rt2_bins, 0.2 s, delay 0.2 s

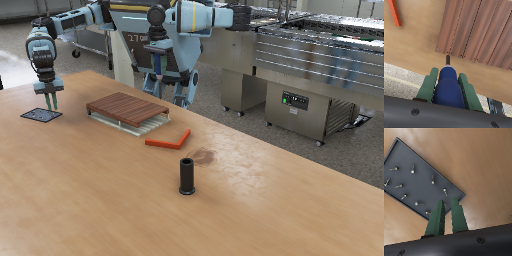R 589 -185 41, 0 0 -100, -81 59 0, 12. L 426 252 214, 0 0 -100, -21 -98 0, 34. Base. Camera 1590 935 619, -81 -38 -44, -42 91 0

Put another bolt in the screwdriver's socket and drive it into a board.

0 127 128 127 128 128 128 227 128 128 127 128 128 128 208 128 128 128
